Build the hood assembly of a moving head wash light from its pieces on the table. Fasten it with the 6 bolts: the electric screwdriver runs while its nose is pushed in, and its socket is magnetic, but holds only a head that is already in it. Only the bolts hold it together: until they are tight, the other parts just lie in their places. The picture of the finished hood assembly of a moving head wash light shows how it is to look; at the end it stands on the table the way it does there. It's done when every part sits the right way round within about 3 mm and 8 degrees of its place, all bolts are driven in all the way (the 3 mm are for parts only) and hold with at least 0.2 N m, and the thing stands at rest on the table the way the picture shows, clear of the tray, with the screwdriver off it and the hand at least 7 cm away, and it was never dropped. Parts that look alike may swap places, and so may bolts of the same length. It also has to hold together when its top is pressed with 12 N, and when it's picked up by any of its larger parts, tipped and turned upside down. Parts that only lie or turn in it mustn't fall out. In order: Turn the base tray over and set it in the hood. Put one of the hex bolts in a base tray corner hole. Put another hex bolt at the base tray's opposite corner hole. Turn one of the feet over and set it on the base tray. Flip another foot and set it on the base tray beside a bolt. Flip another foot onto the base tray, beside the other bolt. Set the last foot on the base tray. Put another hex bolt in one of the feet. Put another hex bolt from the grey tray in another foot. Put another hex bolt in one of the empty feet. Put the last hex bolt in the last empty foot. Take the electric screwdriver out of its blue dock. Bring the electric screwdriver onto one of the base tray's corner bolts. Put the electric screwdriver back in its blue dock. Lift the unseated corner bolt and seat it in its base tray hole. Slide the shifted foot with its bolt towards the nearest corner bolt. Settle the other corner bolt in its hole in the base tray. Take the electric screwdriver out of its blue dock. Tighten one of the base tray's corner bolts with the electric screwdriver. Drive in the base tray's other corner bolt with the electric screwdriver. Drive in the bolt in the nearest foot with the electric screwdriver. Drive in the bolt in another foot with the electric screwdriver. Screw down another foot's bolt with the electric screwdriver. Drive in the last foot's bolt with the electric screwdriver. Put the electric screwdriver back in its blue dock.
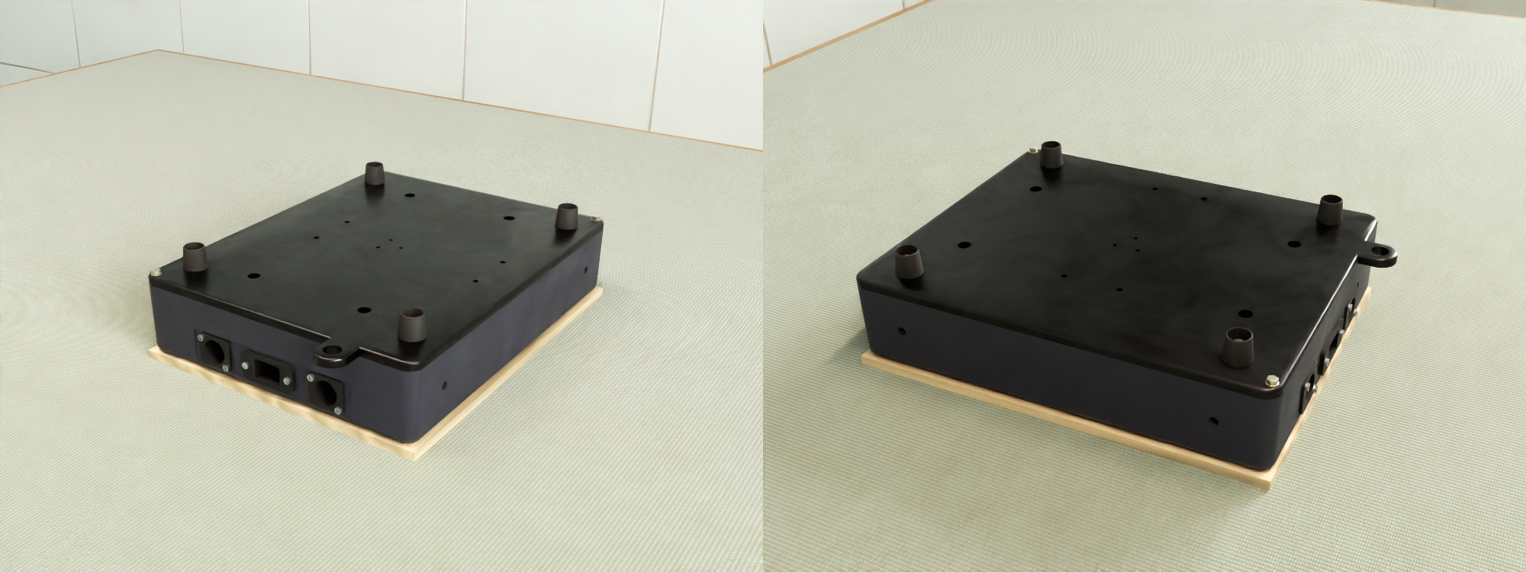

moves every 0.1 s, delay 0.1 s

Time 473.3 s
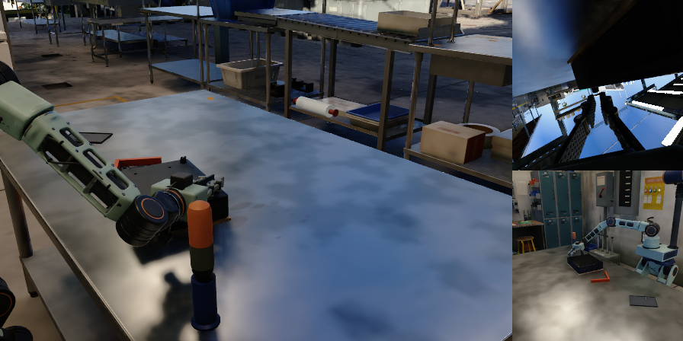C522 R476608496536516592407497537012e384546454

R499490494
R499488492
R498489490
R498490490
R499492492
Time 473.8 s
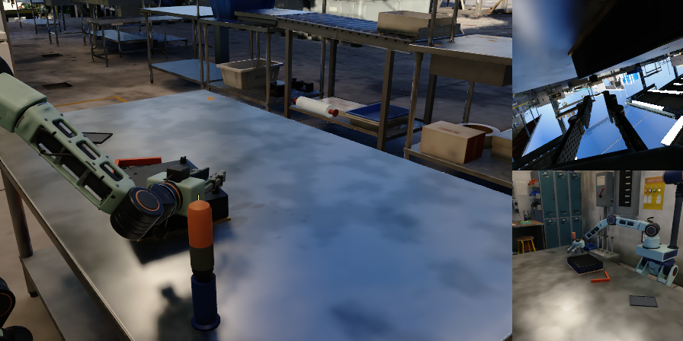C522 R476603493537516592407497538028e383543453

R499495494
R500498496
hold
hold
hold
hold
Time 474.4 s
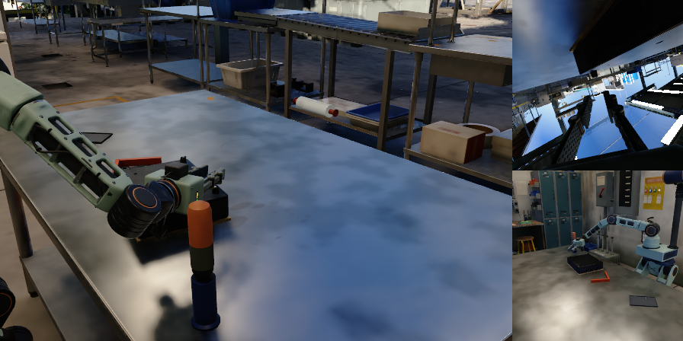C522 R475600490536517592407497537028e382542452

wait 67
R497500503500499500500
R494500507498496500500
R488500515496492501500
R482500523495487501500
R475501531493483501500
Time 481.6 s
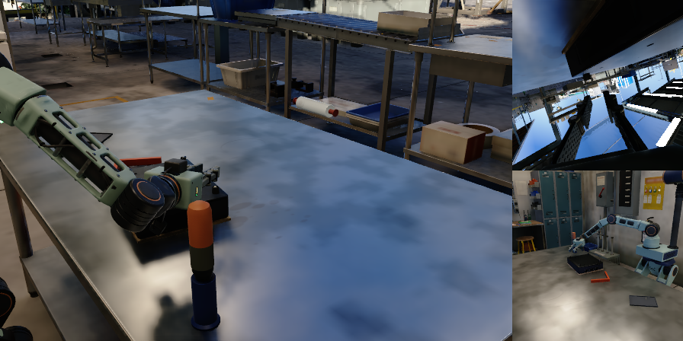C522 R472600493531519593405497532028e383541454

R471501535491479501500
R467501538490477501500
R467502538489477501500
R467501538489477499500
R468501538490476498500
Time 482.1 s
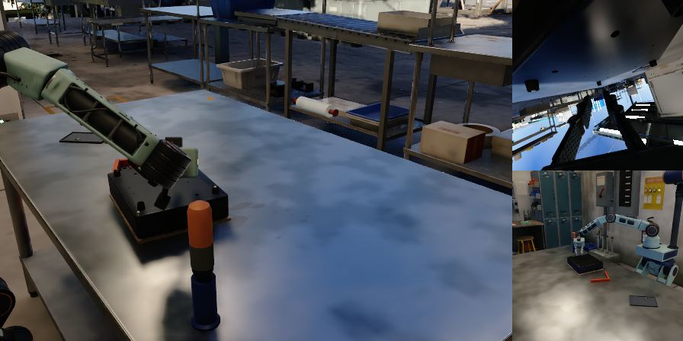C522 R457601511495535593400498495028e387535466

R468502537490476498500
R467503537490476497500
R467503537490477496500
R468504537491477495500
R469505536492477495500
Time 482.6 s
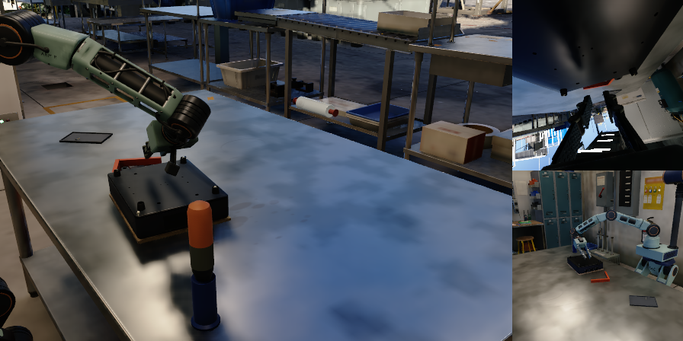C522 R439602531460553574412499453028e389528485

R468505538492477494500
R468504538492476493500
R469503537493477492500
R469504536494477492500
R470504536495477492500
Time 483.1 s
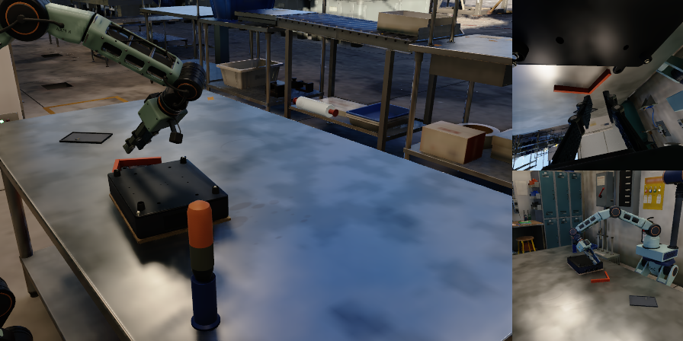C522 R420605554441570540444499417028e385520507

R470504537496478491500
R468503539497477490500
R468502537497478490500
R468503537498477490500
R469504537499477490500
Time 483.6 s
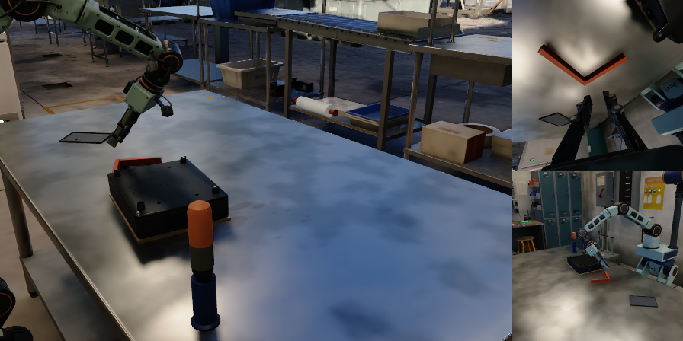C522 R404607572443581512479499402028e375512527

R470504539500477489500
R469505539501477489500
R470505537502478490500
R470505536503478491500
R469506537504478491500
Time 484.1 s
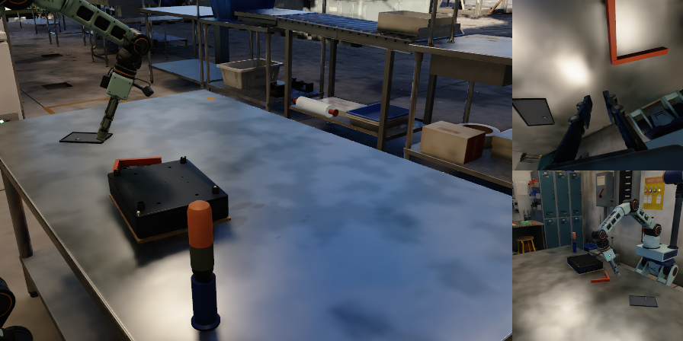C522 R387609592460591490523500403028e361508543

R469507538505478491500
R470508539505477491500
R470508540506477491500
R470508540507478492500
R470507538508478493500
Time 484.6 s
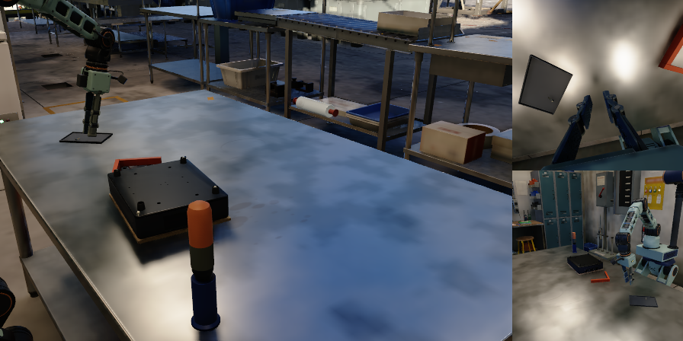C522 R369614616483598486565500424028e348506555

R469507538508477493500
R470507537508478494500
R474508533508481495500
R478509528507484497500
R483510521506488498500
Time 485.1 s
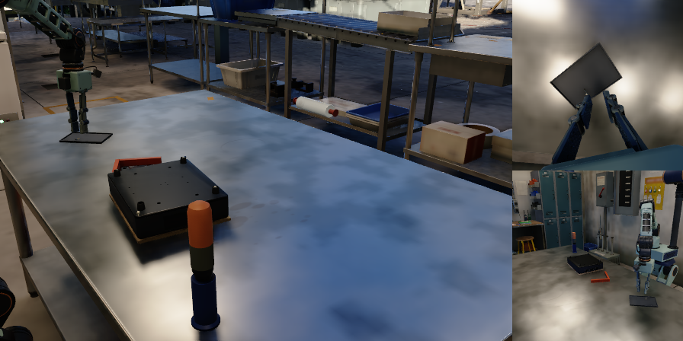C522 R354618635498600496590500456028e337508562

R491509513504493499500
R496507506502497499500
R498505502
hold
hold
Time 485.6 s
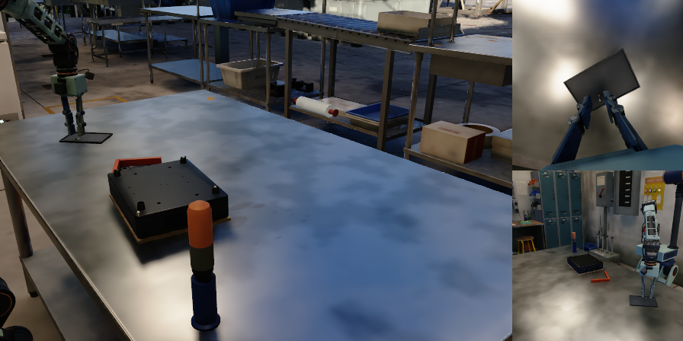C522 R350622640500600500594500465028e334510565

hold
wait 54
R500501500500500500484
R501503500
R502505500
R503505500
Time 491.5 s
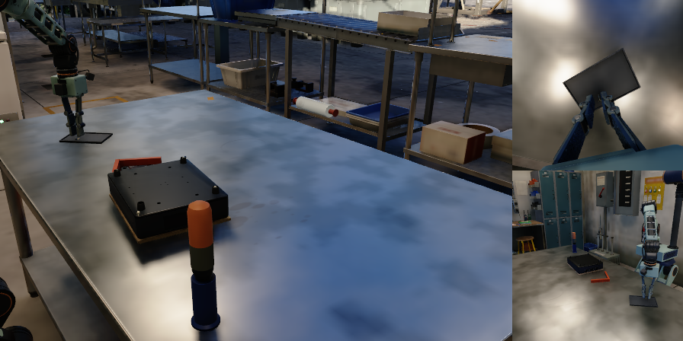C522 R350623640500600501593501464011e335510565

R502505500501499500500
R501504500
R500503500
R500503500
R500503500
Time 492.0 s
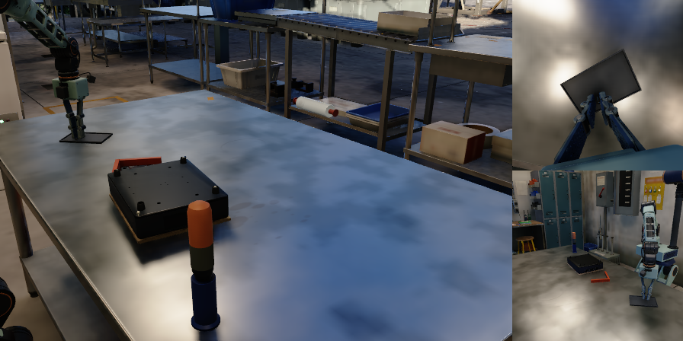C522 R351625640500600501594501465012e335511565

R500503500
R500503500
R500503500
R500500500
hold
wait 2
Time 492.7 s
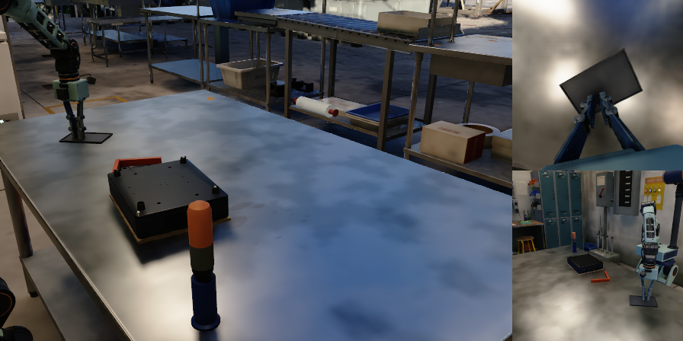C522 R351626640500600501594501465012e336512566

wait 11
R500500500500500500488
hold
hold
hold
hold
hold
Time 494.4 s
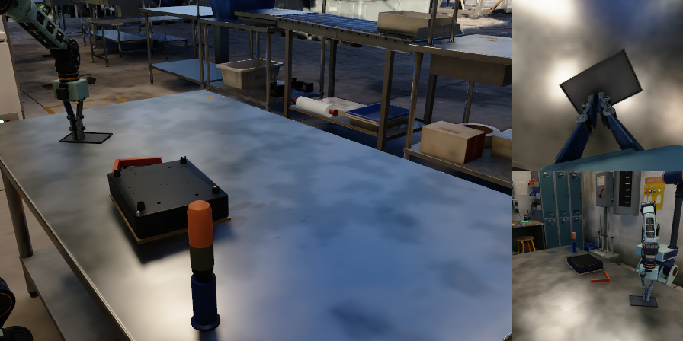C522 R351626640500600501594501465006e336512566

hold
R500498500
R500496501
R500494503
R501494505
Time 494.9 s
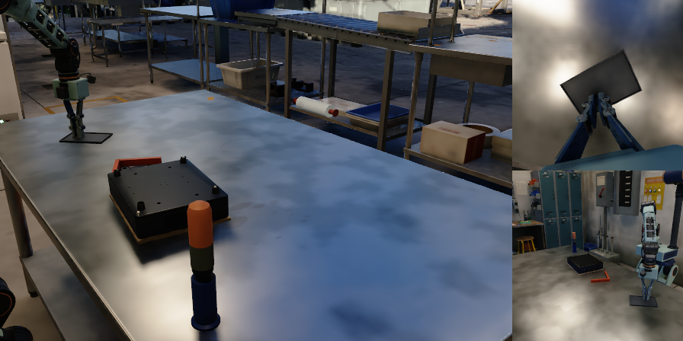C522 R351625640500600501594501465006e335511565

R502497508499501500500
R502501509
R501504508
R501505504
R501505502
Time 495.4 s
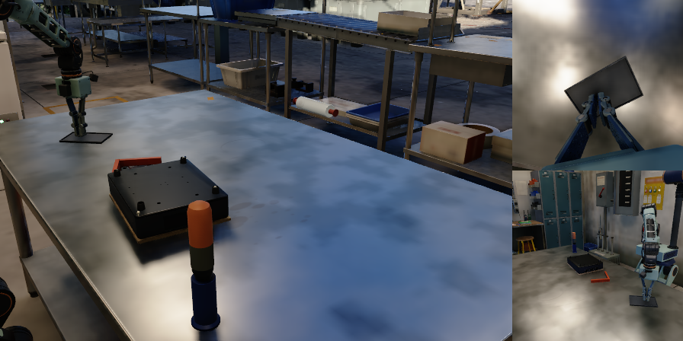C522 R351624644499600500593501464006e335515568

R500504501
R500502500
R500501500
hold
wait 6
R500500500500500500505
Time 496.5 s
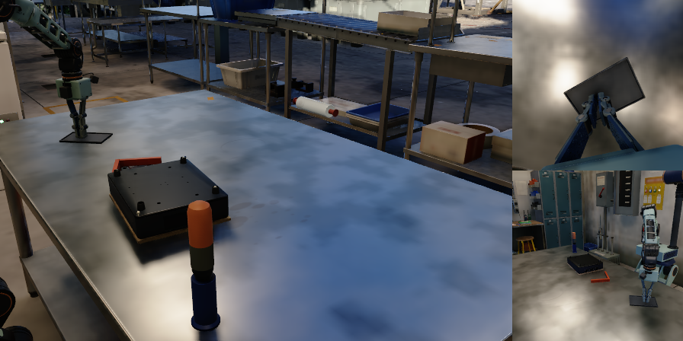C522 R352626645500600501593501464006e335516568

hold
R500500500500500500515
hold
R500500500500500500493
hold
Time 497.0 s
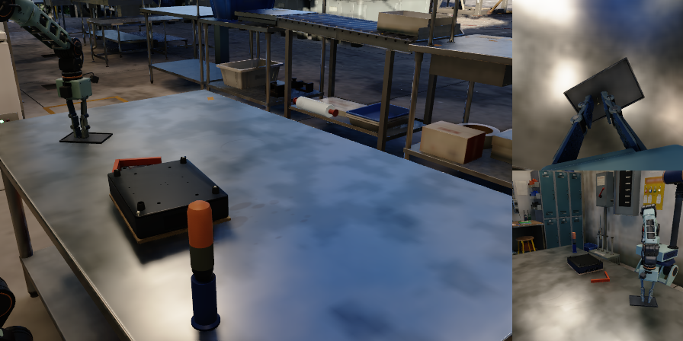C522 R352626644500600501593500464021e335516568

hold
hold
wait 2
R500501500500500500506
hold
hold
